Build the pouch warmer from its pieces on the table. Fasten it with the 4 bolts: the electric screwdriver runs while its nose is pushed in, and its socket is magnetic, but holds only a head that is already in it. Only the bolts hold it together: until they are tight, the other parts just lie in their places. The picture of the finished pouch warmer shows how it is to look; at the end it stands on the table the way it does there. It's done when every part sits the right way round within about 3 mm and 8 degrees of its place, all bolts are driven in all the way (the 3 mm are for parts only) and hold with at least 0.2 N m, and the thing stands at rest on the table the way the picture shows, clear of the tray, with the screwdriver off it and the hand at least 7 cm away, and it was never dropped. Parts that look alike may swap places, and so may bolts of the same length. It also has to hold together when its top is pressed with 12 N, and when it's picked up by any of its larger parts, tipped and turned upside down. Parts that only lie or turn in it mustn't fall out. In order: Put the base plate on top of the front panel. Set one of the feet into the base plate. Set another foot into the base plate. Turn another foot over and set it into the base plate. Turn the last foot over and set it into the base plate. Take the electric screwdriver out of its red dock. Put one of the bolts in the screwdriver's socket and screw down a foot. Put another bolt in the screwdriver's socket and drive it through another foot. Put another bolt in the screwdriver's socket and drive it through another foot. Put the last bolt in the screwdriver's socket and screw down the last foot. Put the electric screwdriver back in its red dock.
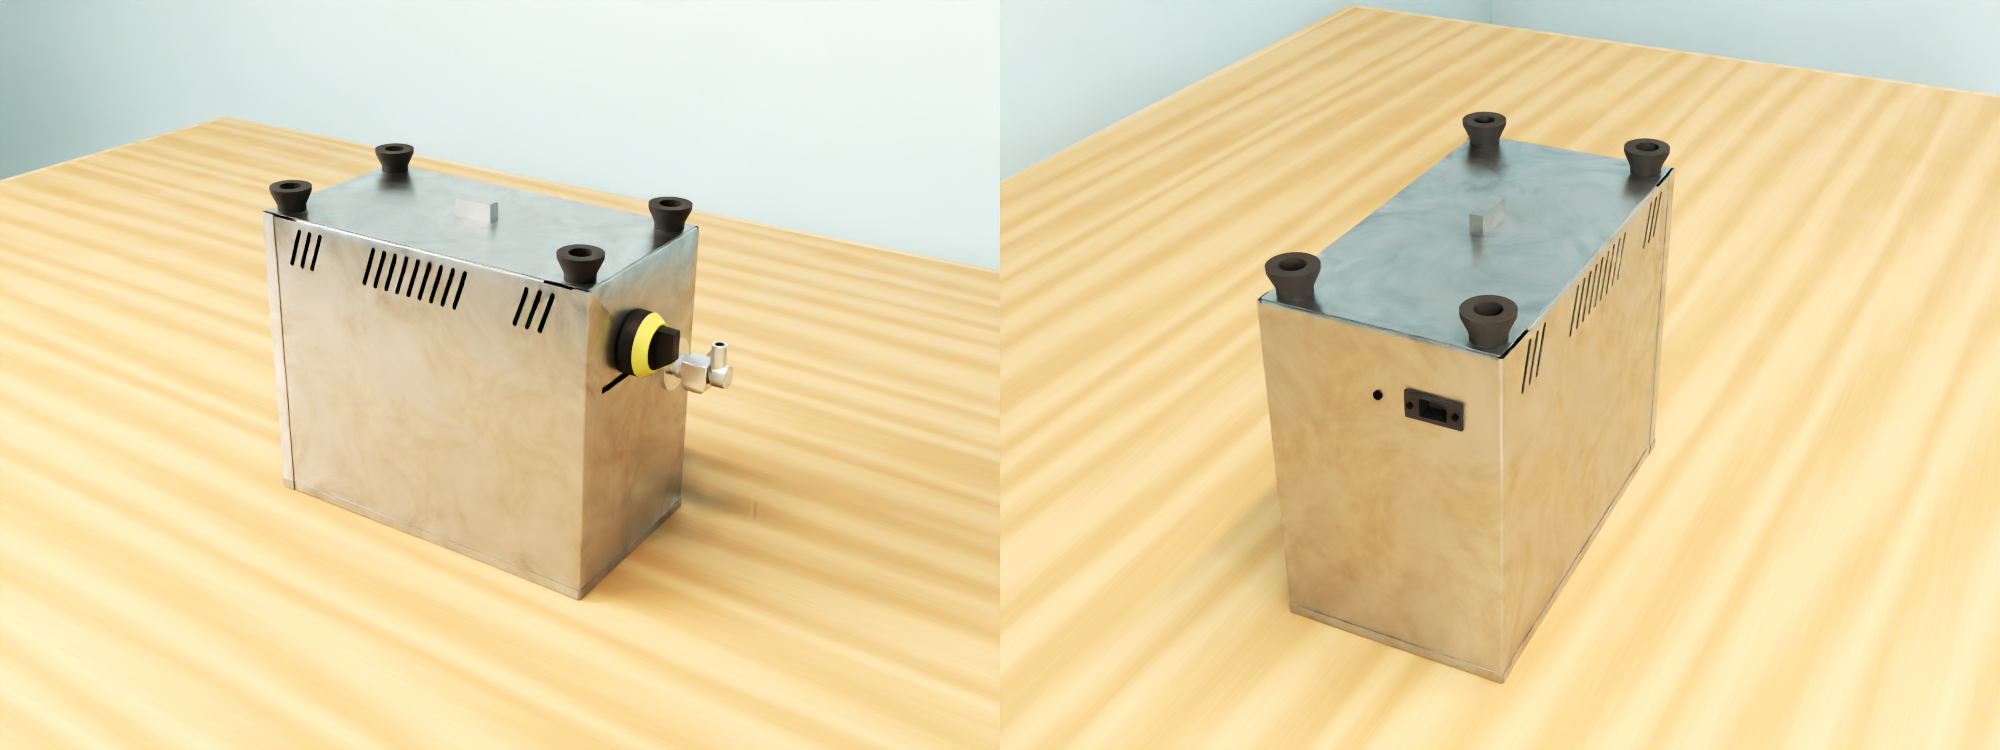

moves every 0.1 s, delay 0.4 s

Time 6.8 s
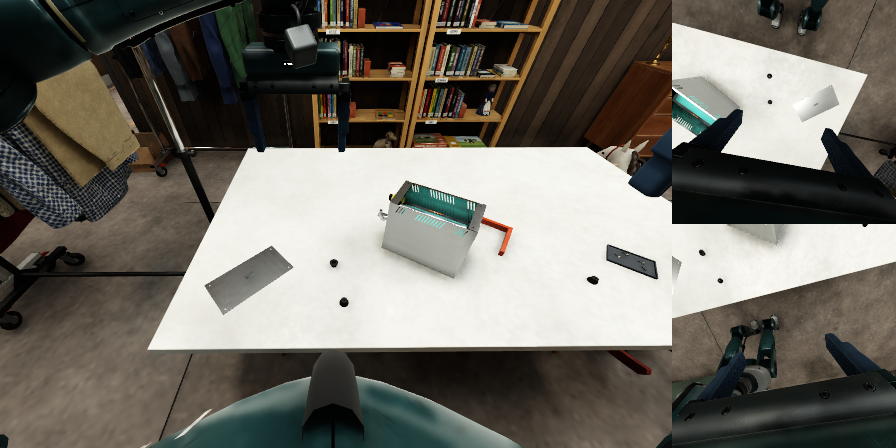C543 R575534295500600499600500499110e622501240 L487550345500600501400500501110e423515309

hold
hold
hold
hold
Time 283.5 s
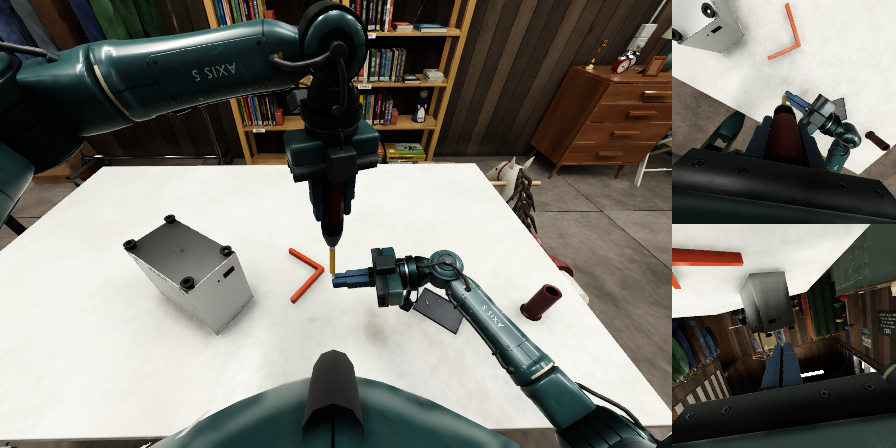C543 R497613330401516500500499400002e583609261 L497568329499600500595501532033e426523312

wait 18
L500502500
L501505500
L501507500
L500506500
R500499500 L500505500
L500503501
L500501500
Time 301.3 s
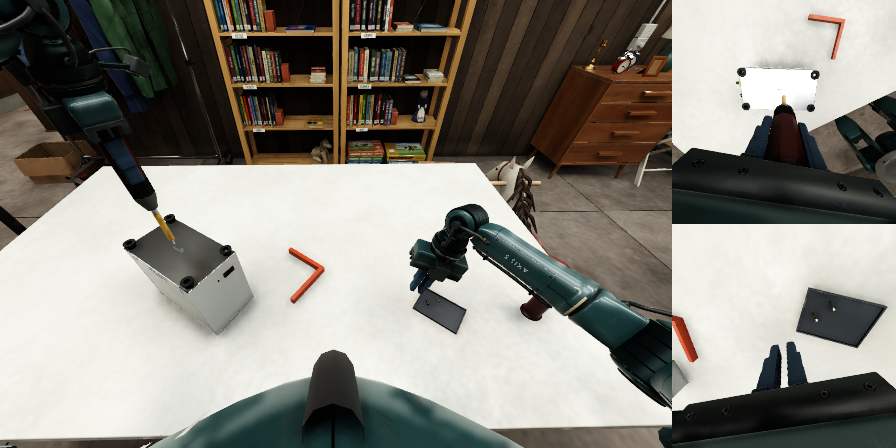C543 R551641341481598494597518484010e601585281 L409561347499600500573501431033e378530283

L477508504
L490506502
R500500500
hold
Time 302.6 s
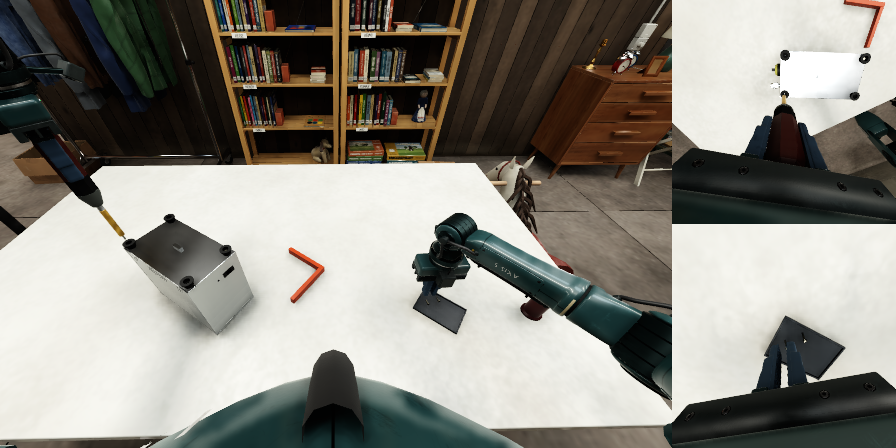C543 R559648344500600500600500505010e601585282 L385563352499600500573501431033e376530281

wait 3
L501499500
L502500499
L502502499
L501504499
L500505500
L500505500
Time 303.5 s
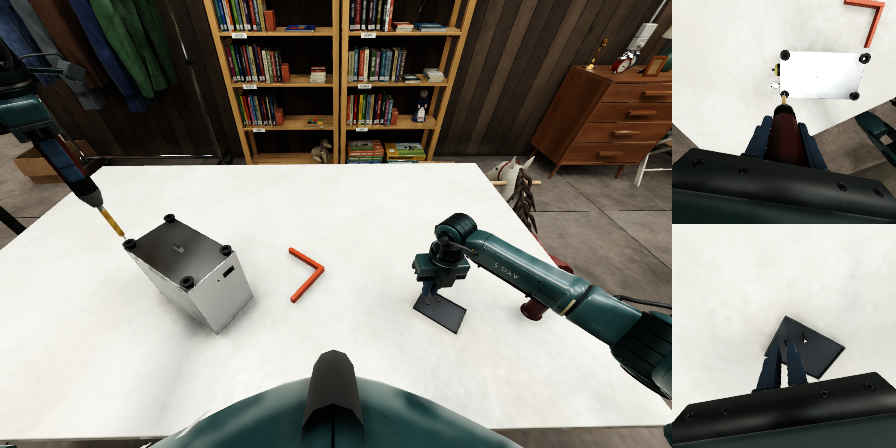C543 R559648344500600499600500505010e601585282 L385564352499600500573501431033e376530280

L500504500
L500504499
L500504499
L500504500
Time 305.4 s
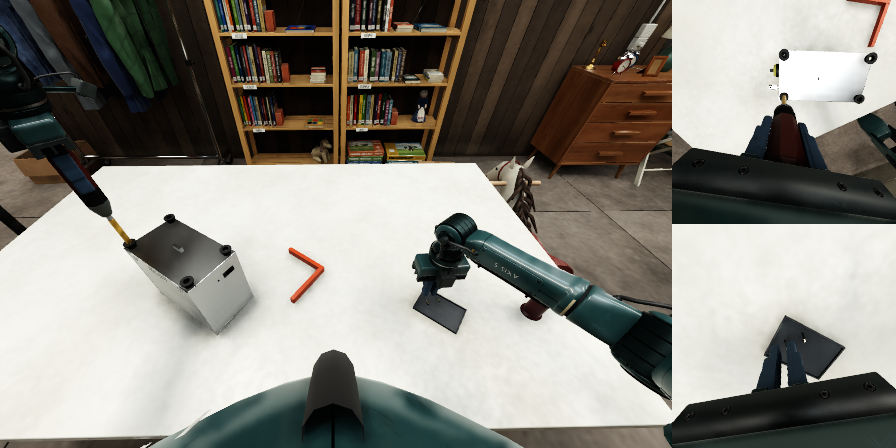C543 R559648344500600500600500505010e601585282 L385570352498600501573502431033e375533280

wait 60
L500501500
L500500501
L500498502
L499498502
L499499501
L499499500
L499499499
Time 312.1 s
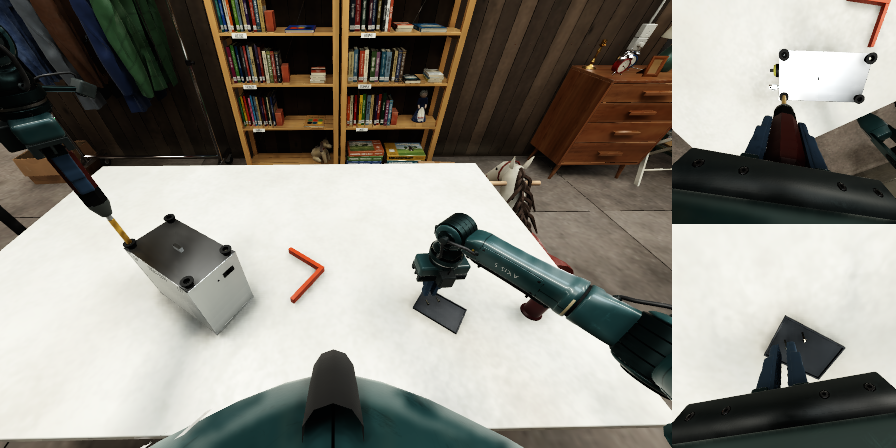C543 R559648344500600500600500505010e601585282 L385569352498600500573501431033e376533280

L499499498
L500499498
L501499498
L502499499
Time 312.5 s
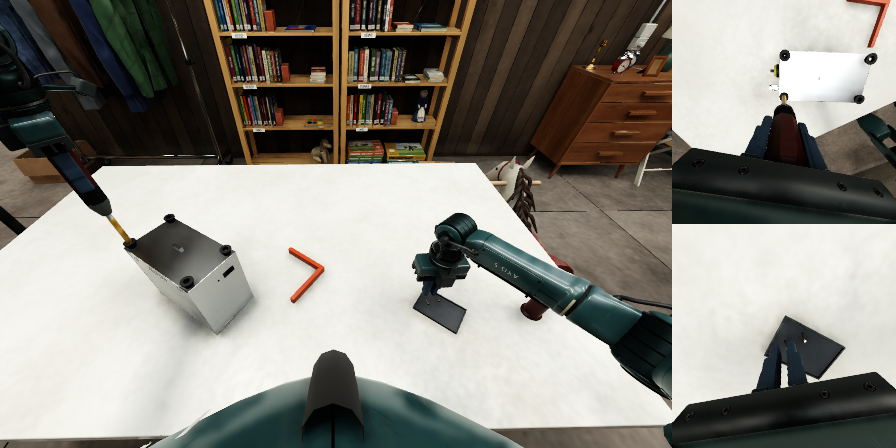C543 R559648344500600500600500505010e601585282 L385569353499600500573501431033e376533280

L502499500
L502499500
L502499500
L502499501
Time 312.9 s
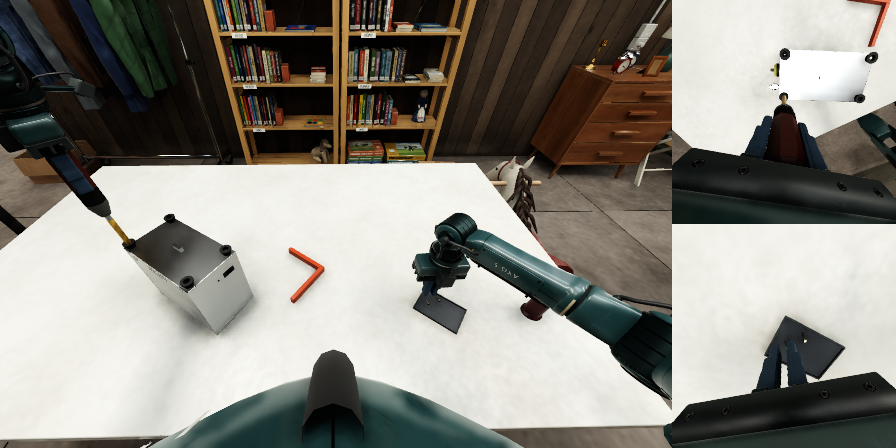C543 R559648344500600500600500505010e601585282 L385570352499600501573501431033e375533279

L501500502
hold
L500500501
L499500501
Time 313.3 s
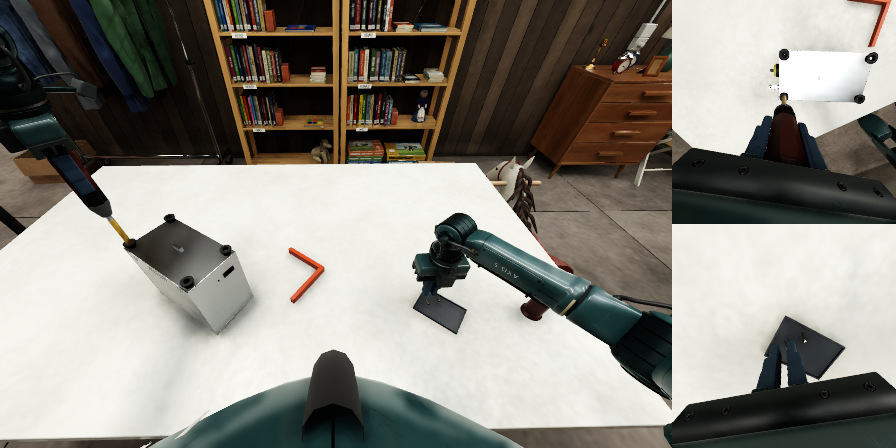C543 R559648344500600500600500505010e601585282 L386570352498600501573502431033e376533280

hold
L500499499
hold
hold
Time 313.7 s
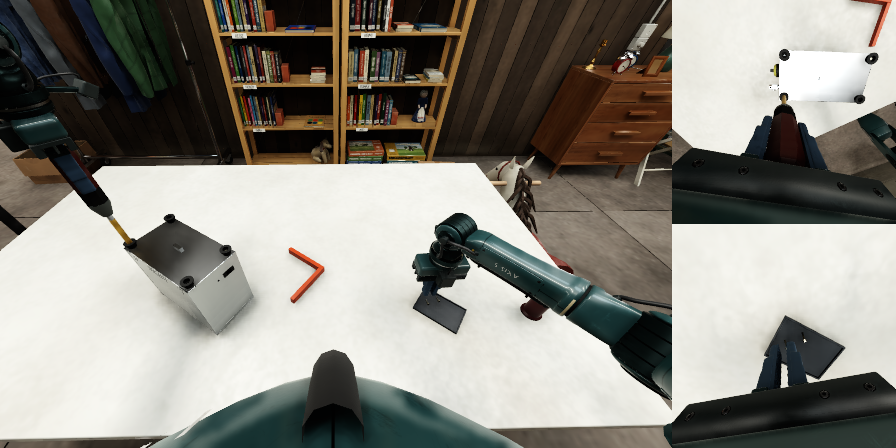C543 R559648344500600500600500505010e601585282 L385570353498600500573501431033e376533281

hold
hold
Le502517505
Re499500499
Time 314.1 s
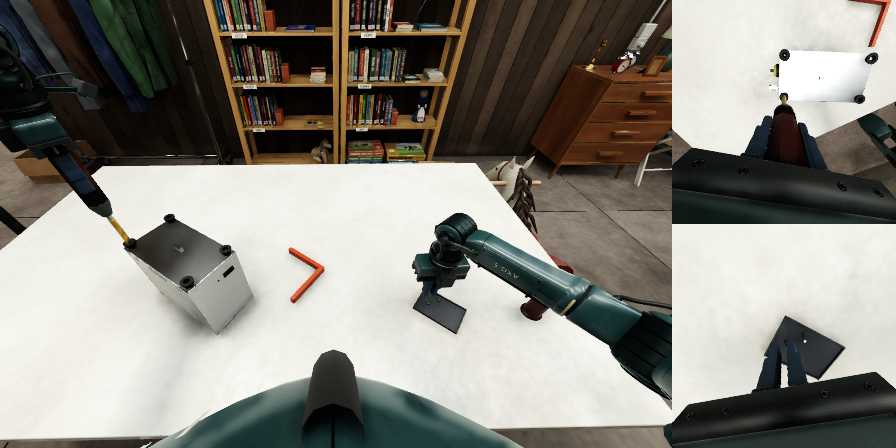C543 R559648344500600500600500505010e601585282 L385570352498600500573501431033e376533280

Le501508503
Re498496500
hold
hold
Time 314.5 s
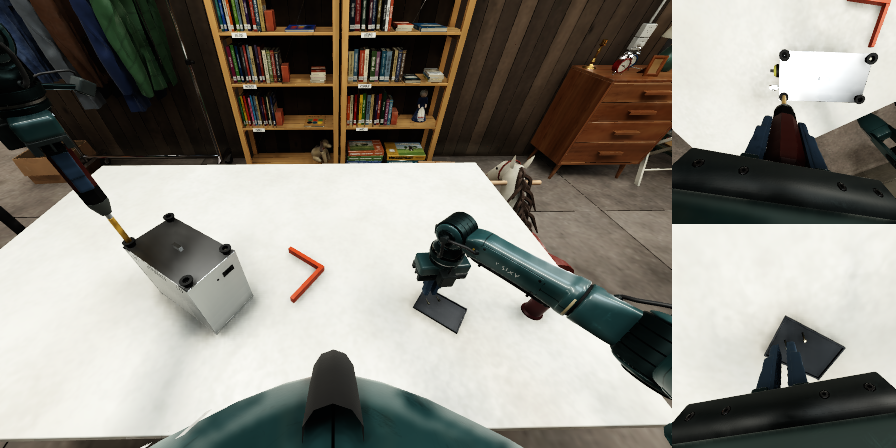C543 R559647343500600499600500505010e601585282 L385569352498600500573501431033e376535281

hold
hold
hold
hold
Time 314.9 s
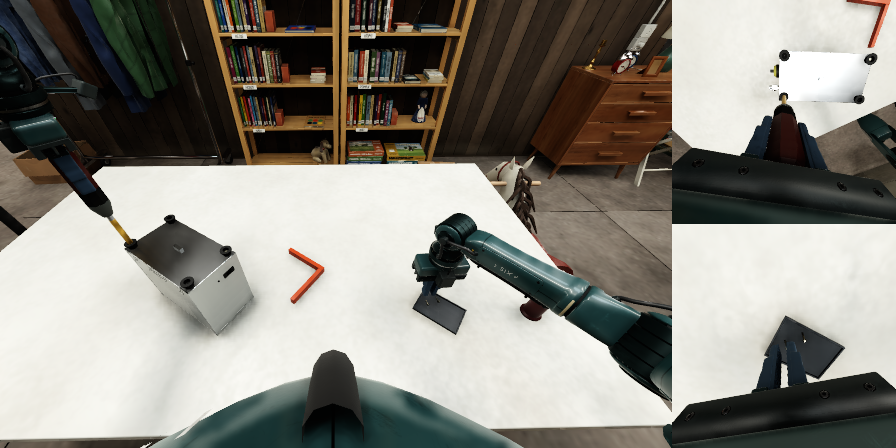C543 R559648344500600499600500505010e601586282 L385570352499600501573502431033e376537281

hold
hold
hold
hold
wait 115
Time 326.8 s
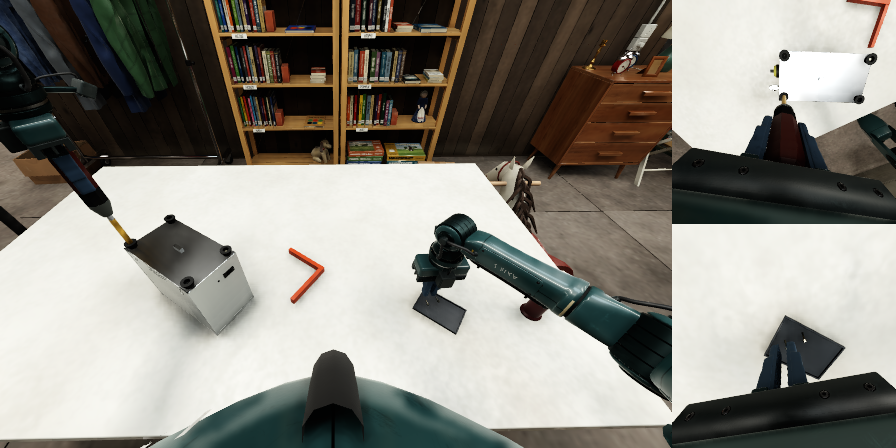C543 R559648344500600500600500505010e601586282 L385570352498600501573502431033e376536281

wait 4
L500500500e501504502
hold
L499500499
hold
L499501499
hold
L500503499
hold
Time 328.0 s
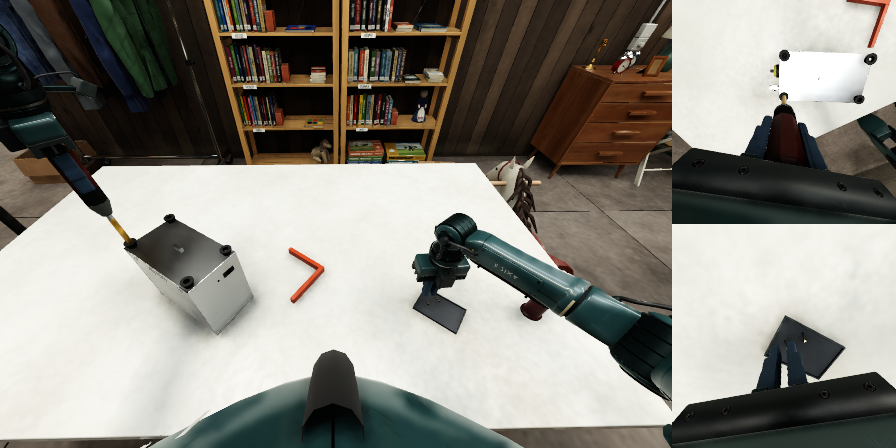C543 R559648344500600499600500505010e601585282 L385570352499600501573502431033e376537281

hold
hold
L499502500
hold
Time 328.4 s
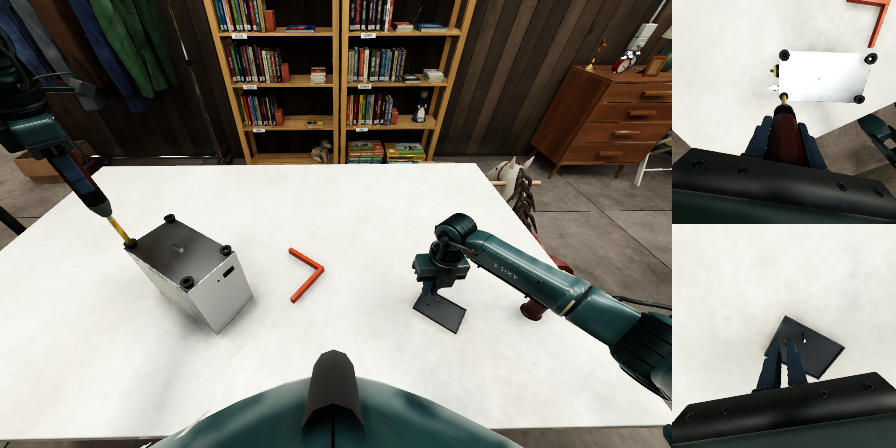C543 R559648344500600500600500505010e601585282 L385570352499600501572502431033e375537281

hold
hold
hold
hold
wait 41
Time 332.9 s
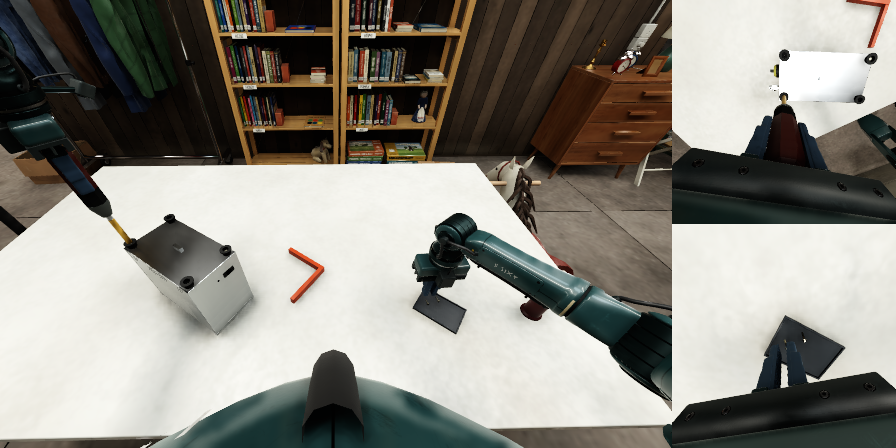C543 R559648344500600500600500505010e601585282 L385570352499600501573502431033e376537281

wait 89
L500501500
L500499500
L500498500
hold
L500497500
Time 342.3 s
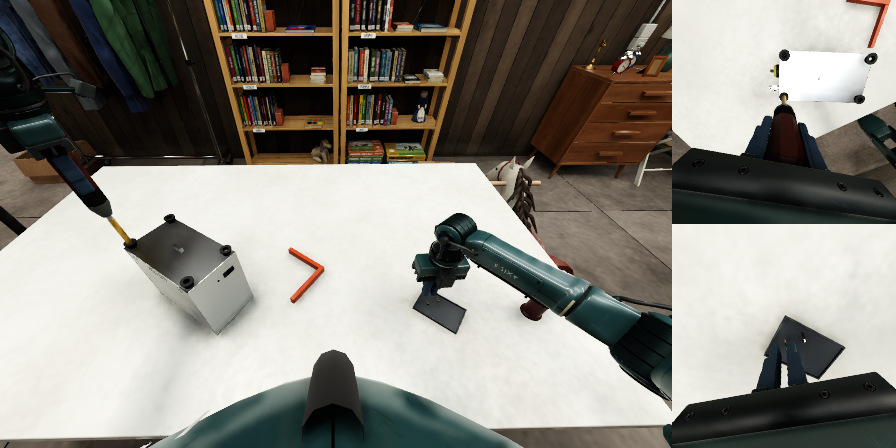C543 R559648344500600500600500505010e601585282 L385570352499600501573502431033e376537281

hold
L499497500
hold
hold
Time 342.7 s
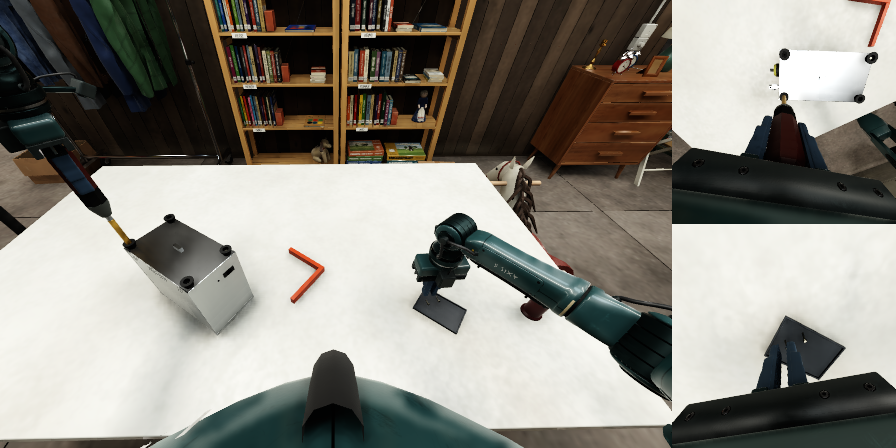C543 R559648344500600499600500505010e601585281 L385570352499600500573501431033e376537281

hold
hold
hold
hold
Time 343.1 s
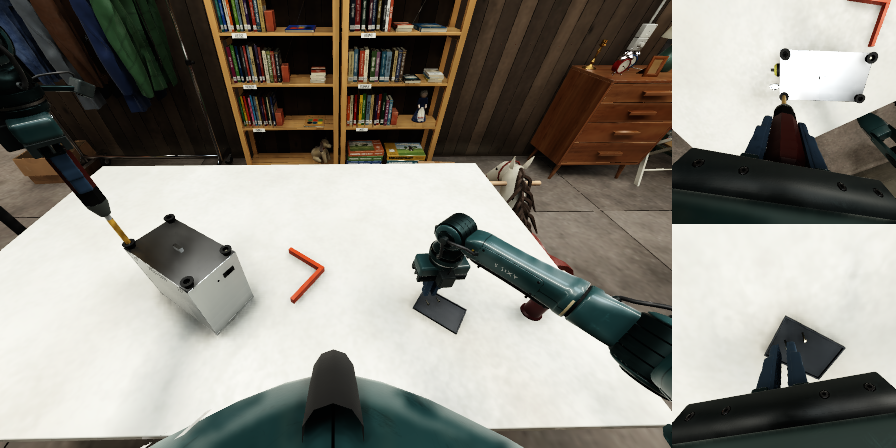C543 R559648344500600499600500505010e601585282 L385569352499600500573501431033e376537281

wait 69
L501498500
hold
hold
L501499500
hold
L501500500
L500500500
L500500500
hold
hold
hold
hold
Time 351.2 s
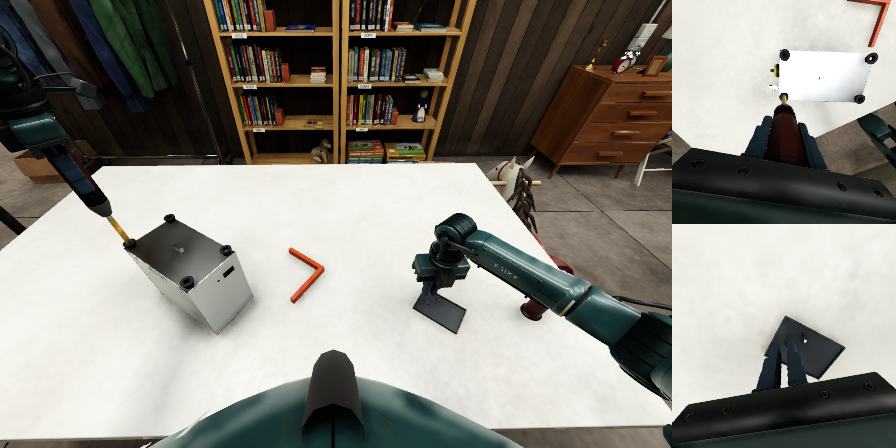C543 R559648344500600499600500505010e601585282 L385570352499600500573501431033e376537281

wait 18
L500500500
L500503500
L500506500
L500507500
L500505500
hold
hold
L500504500
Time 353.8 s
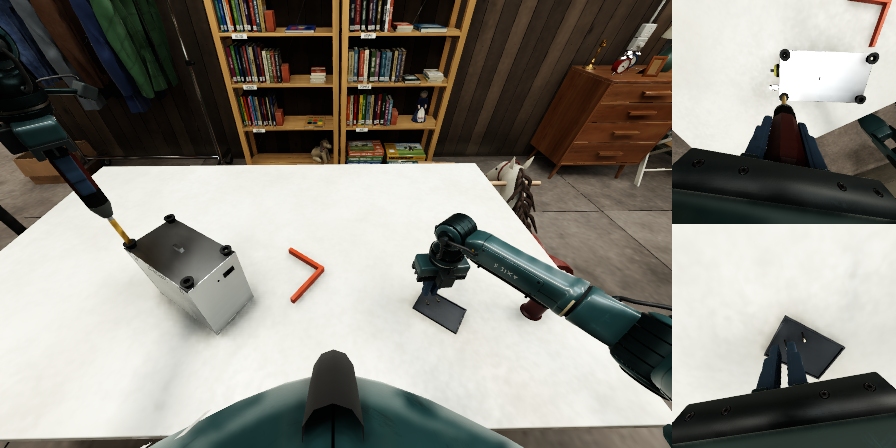C543 R559648344500600500600500505010e601585282 L385571352498600501573502431033e376538281

hold
hold
L500505500
hold
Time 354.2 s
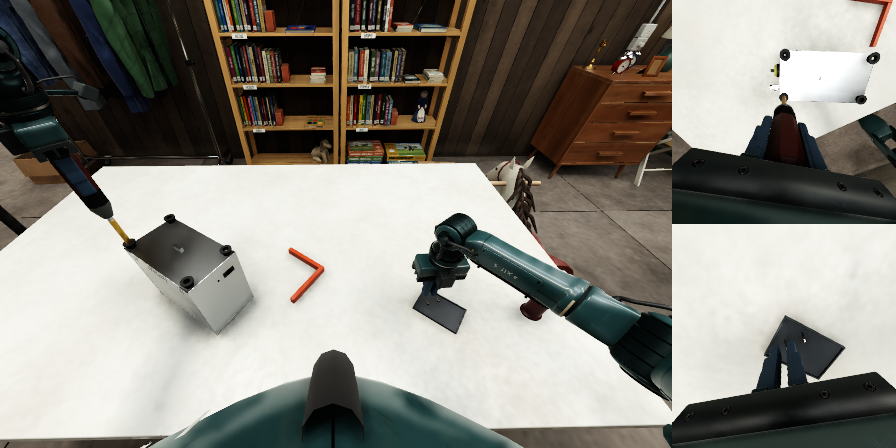C543 R559648344500600500600500505010e601585282 L385571352498600501573502431033e376538281

hold
hold
L500505500
hold
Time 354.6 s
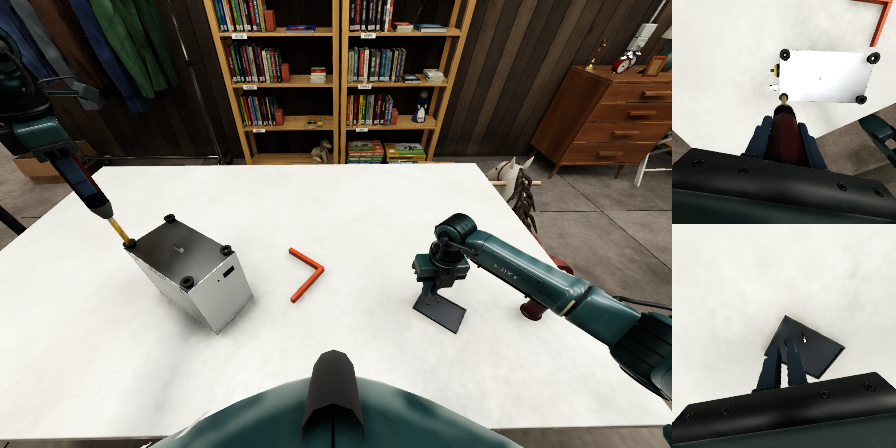C543 R559648344500600500600500505010e601585282 L385571352498600501573502431033e376538281

hold
hold
hold
L500505500
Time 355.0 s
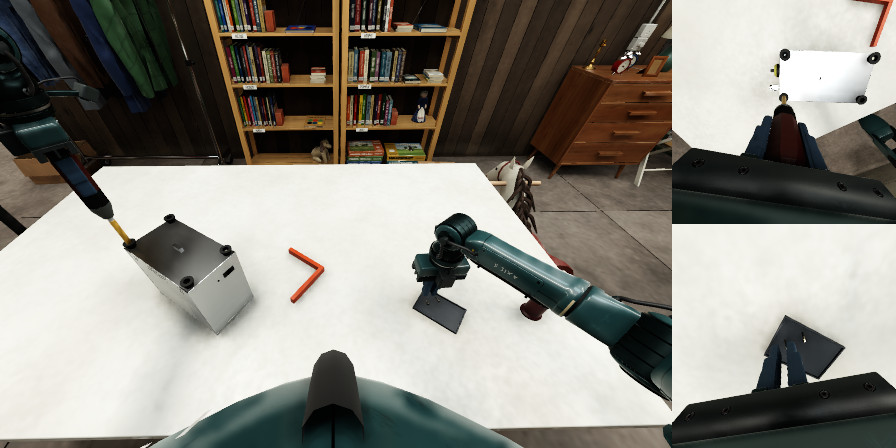C543 R559648344500600500600500505010e601585282 L385571352498600501573502431033e376538281

hold
hold
hold
hold
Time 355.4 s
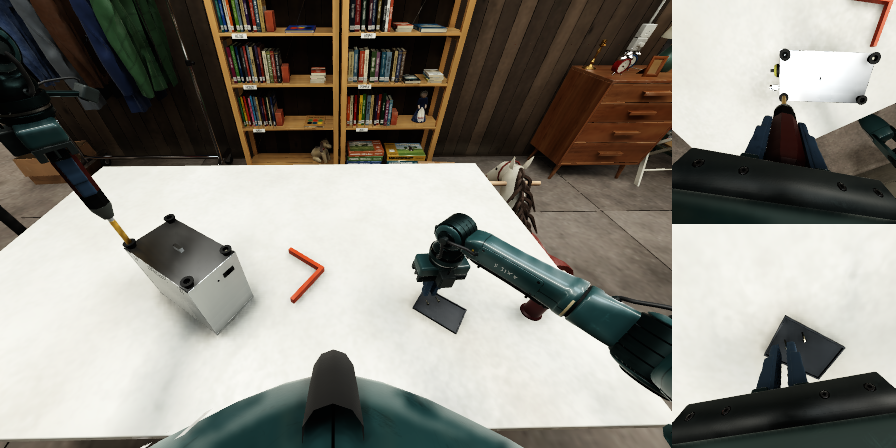C543 R559648344500600500600500505010e601585282 L385571352498600501573502431033e376538281

hold
Le502513503
Re500499500
Le501508502
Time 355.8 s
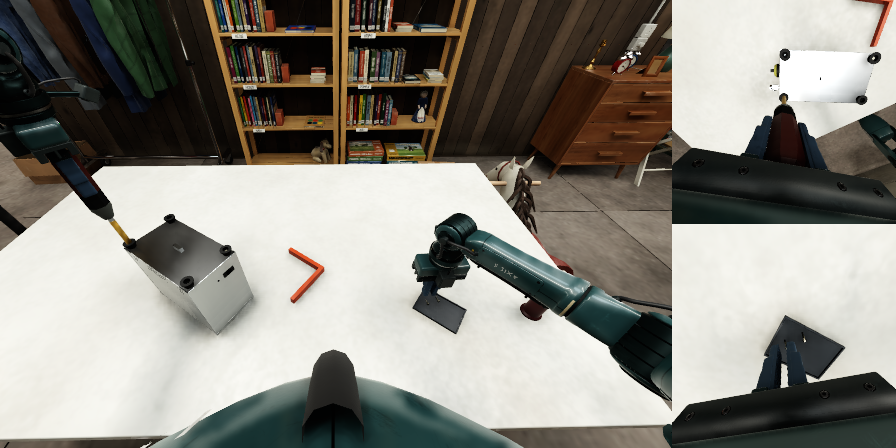C543 R559648344500600500600500505010e601585282 L385571352498600501573502431033e376538281

Re498495500
Le500506501
hold
hold
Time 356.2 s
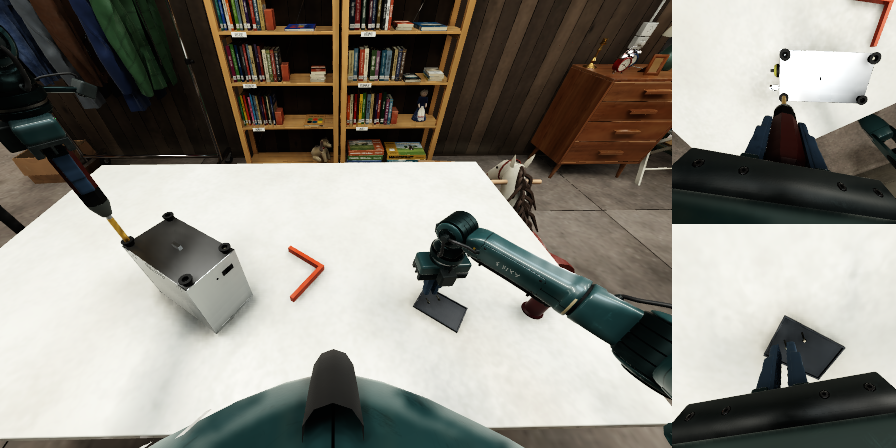C543 R559646344500600500600500505010e601585282 L385570352498600501573502431033e376539282

hold
hold
hold
L500505500
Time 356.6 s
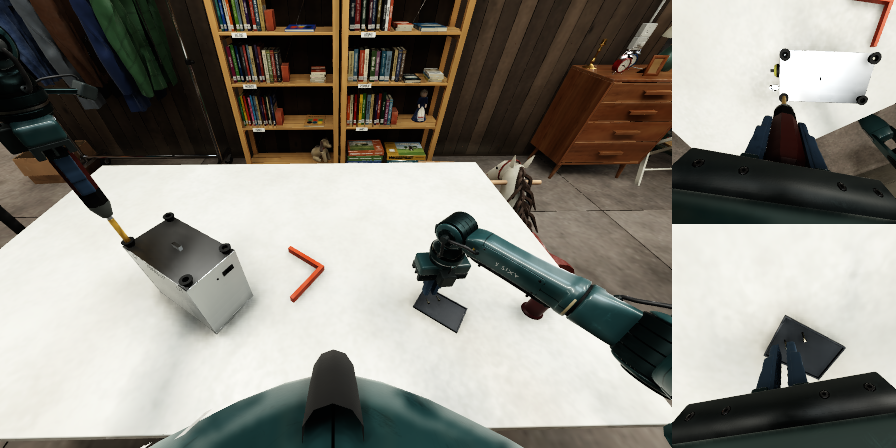C543 R559647344500600500600500505010e601585282 L385570352498600501573502431033e376540282

hold
L500506500
hold
hold
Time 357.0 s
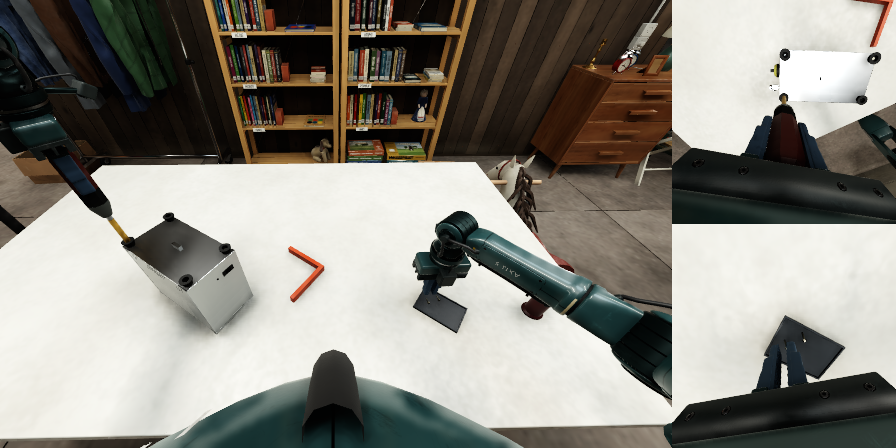C543 R559646344500600500600500505010e601585282 L385570352498600501573502431033e376540282

hold
L500506500
hold
hold
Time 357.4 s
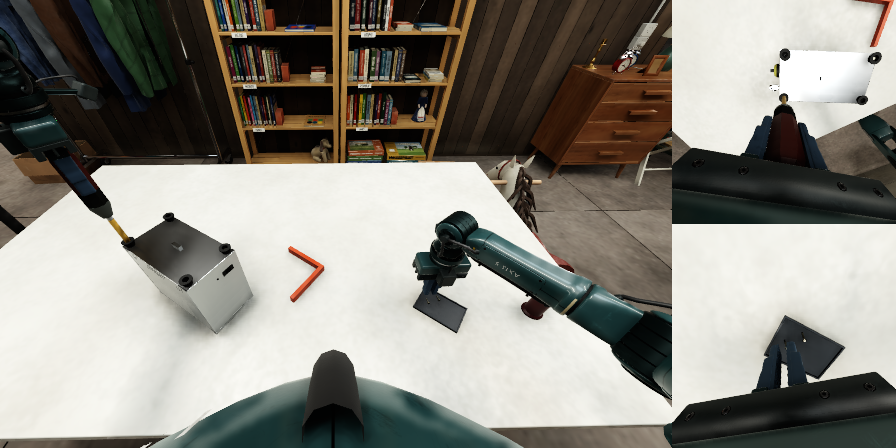C543 R559647344500600500600500505010e601585282 L385571352498600501573502431033e376540282

hold
L500506500
hold
hold
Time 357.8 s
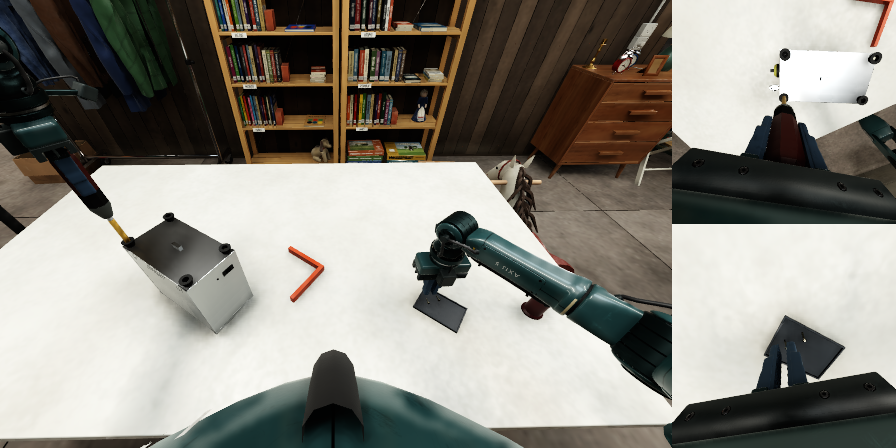C543 R559647344500600500600500505010e601585282 L385571352498600501573502431033e376540282

hold
Le501507502
Re500500500
hold
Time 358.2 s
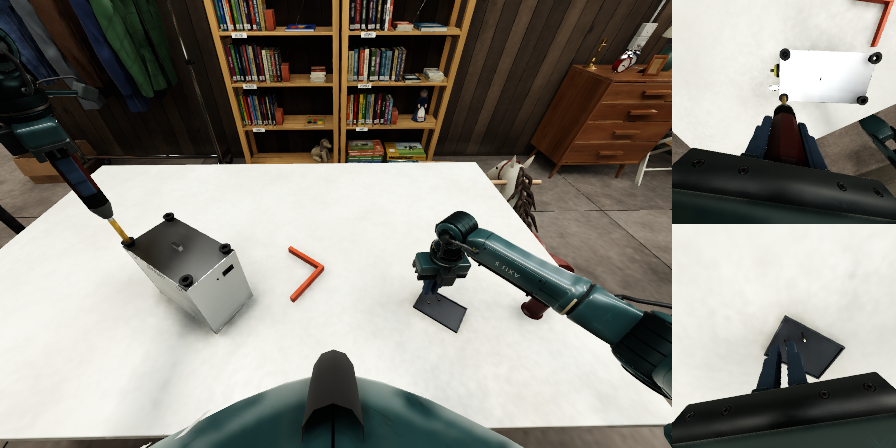C543 R559647344500600500600500505010e601585282 L385571352498600501573502431033e376540282

hold
hold
hold
hold
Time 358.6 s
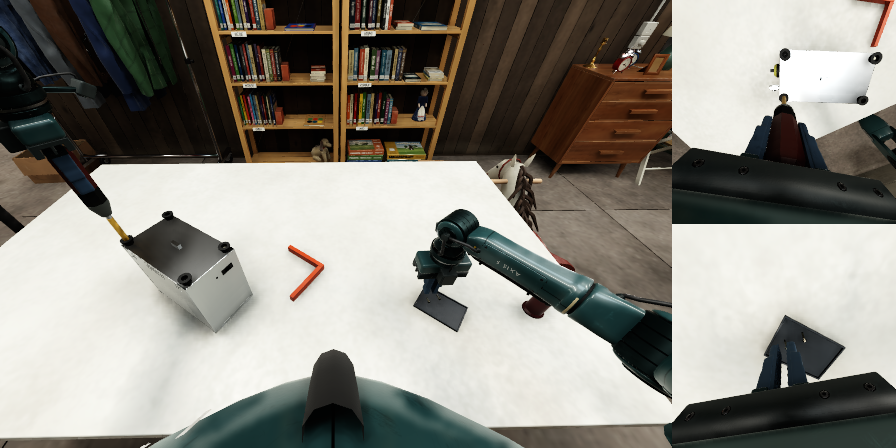C543 R559646344500600500600500505010e601585282 L385571352498600501573502431033e376540282

hold
hold
hold
hold
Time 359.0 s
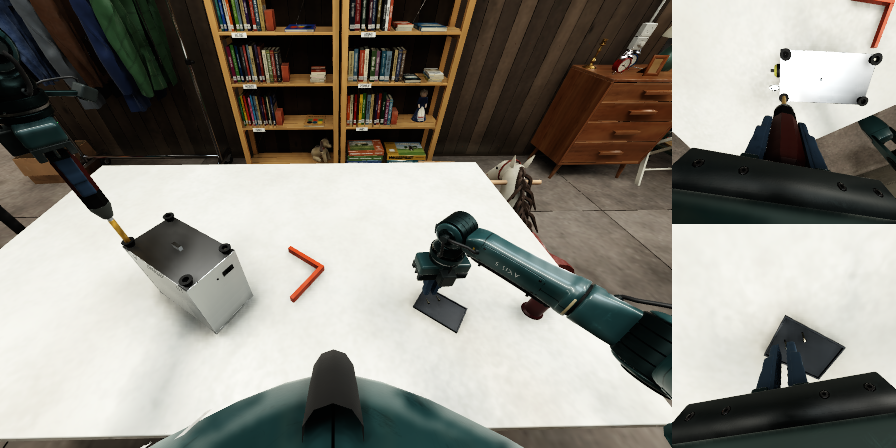C543 R559647344500600500600500505010e601585282 L385571352498600501574502432033e376540282

hold
L500506500
hold
hold
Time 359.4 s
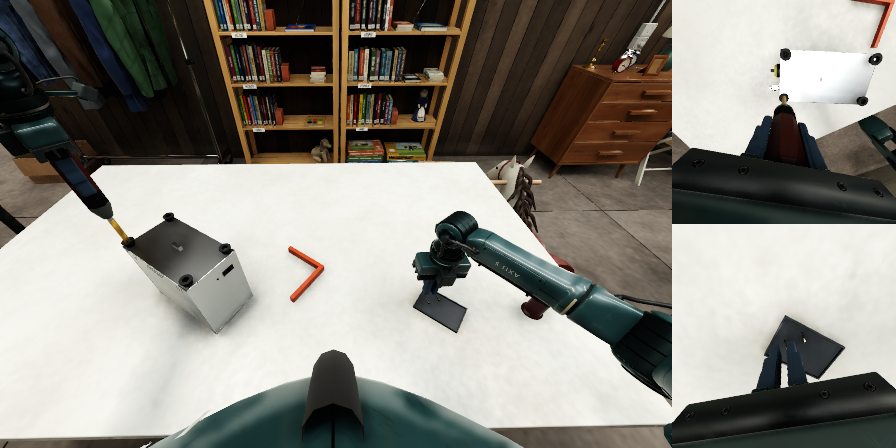C543 R559647344500600500600500505010e601585282 L385571352498600501573502431033e376540282

hold
L500506501
hold
hold
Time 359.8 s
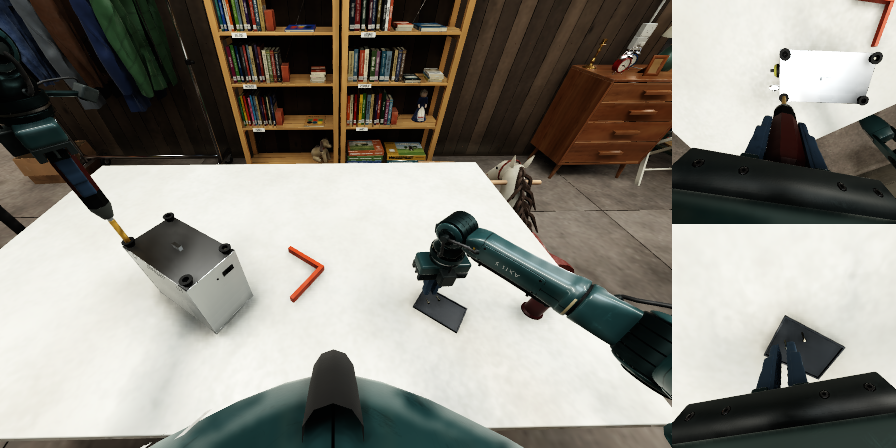C543 R559646344500600500600500505010e601585282 L385571352498600501573502431033e376540282

L500507500
hold
hold
hold
hold
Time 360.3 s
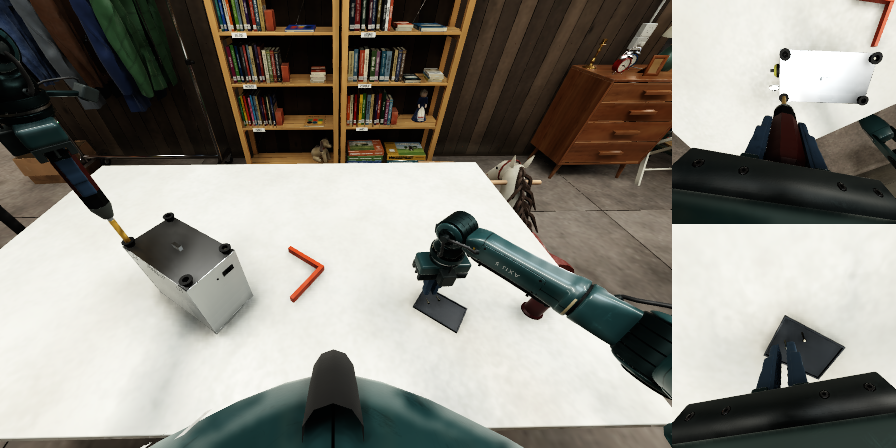C543 R559647344500600500600500505010e601585282 L385571352498600501573502431033e376540282

hold
Le502510502
Re500500500
Le501506501
Re498495500
hold
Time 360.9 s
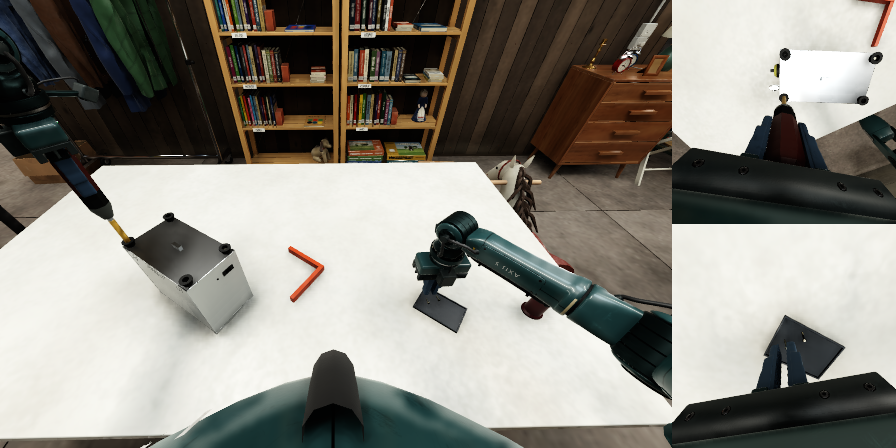C543 R559645344500600500600500505010e601585282 L385570352498600501573502431033e376540282

hold
hold
hold
hold
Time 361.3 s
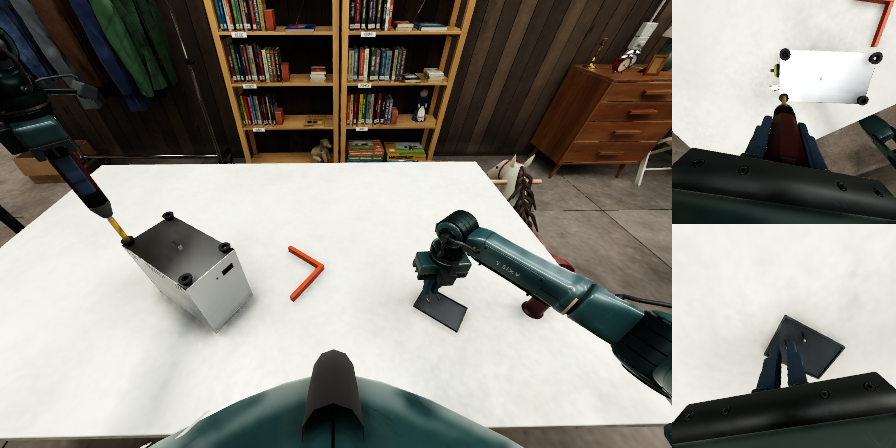C543 R559646344500600500600500505010e601585282 L385571352498600501573502431033e376542282

L500506501
L500502501
L500497501
L500491500
L501487500e501489501
L501480500e501483501
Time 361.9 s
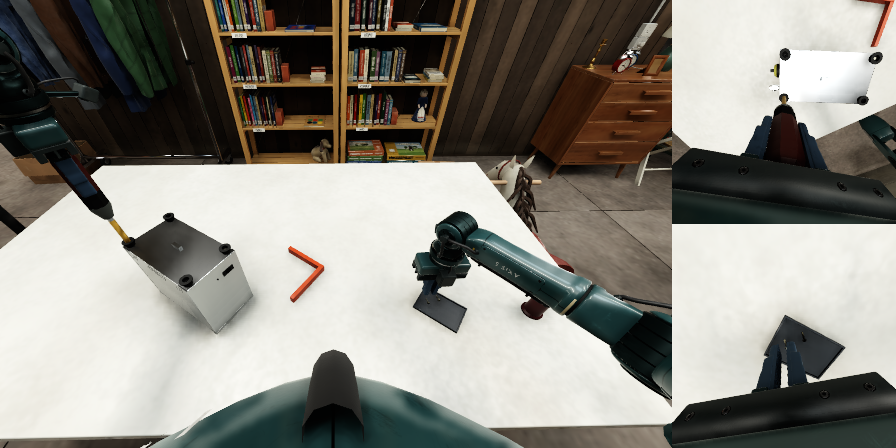C543 R559647344500600500600500505010e601585282 L385571352498600501573502431033e376541282

Re500502500 L501479500
L500487500e502490501
hold
hold
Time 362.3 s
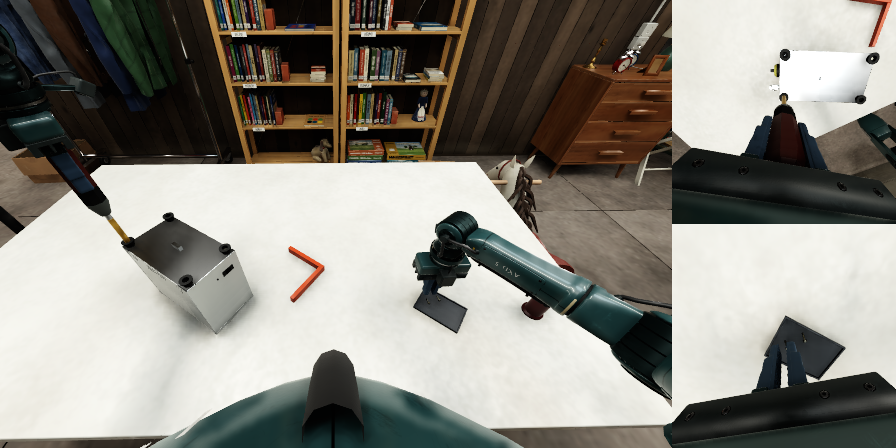C543 R559647344500600499600500505010e601585281 L385568352499600500573501431033e377539282

L500499499
hold
hold
hold
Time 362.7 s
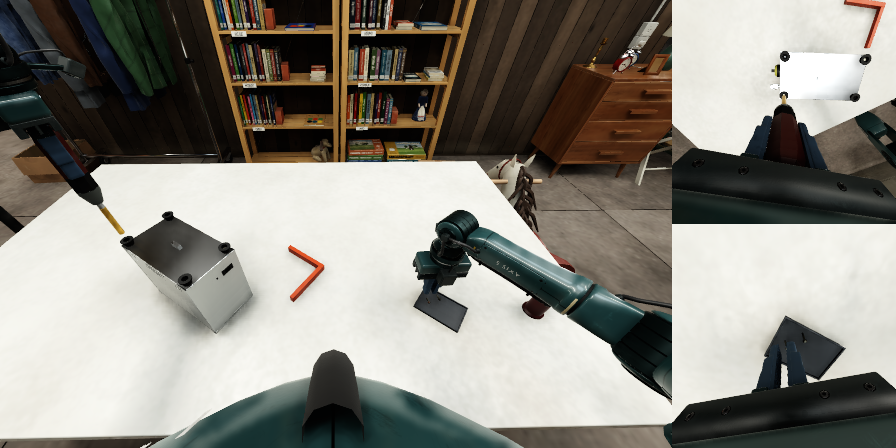C543 R559646344500600500600500505010e601585282 L385562352499600500573501431033e377534283

hold
hold
hold
hold
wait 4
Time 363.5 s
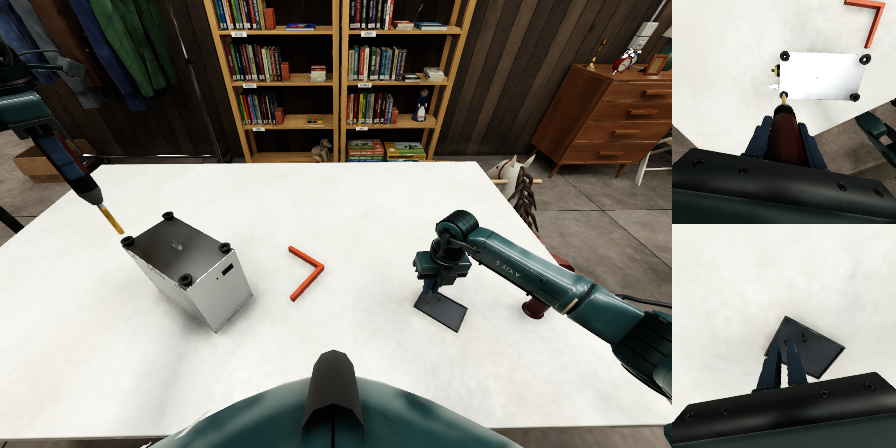C543 R559646344500600499600500505010e601585282 L385562352499600500573501431033e377534283

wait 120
R500501500503499500500
R500502500506498501500
R500503499509497501500
R500503500510497502500
R500503500510496502500
R500502501509496501500
R500502500509497501500
R500503500510497501500
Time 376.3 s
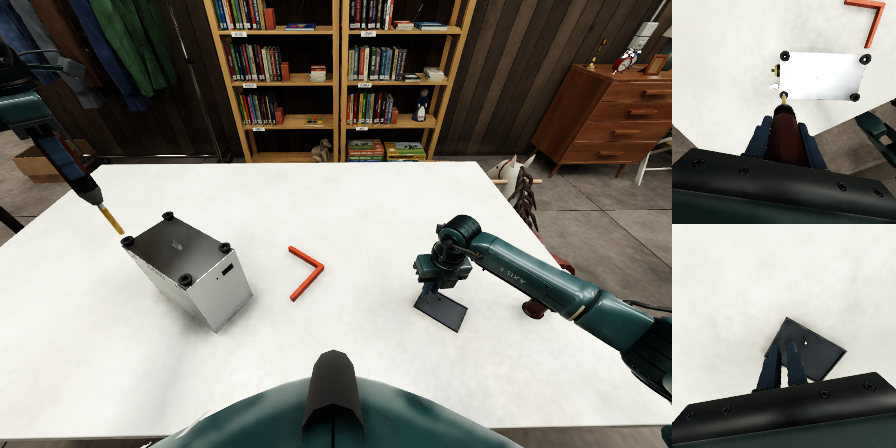C543 R559647343499600509600500508010e605585278 L385562352499600500573501431033e377534283

R500503500510497502500
R500502499510496502500
R500502500510497502500
R500503500509497501500
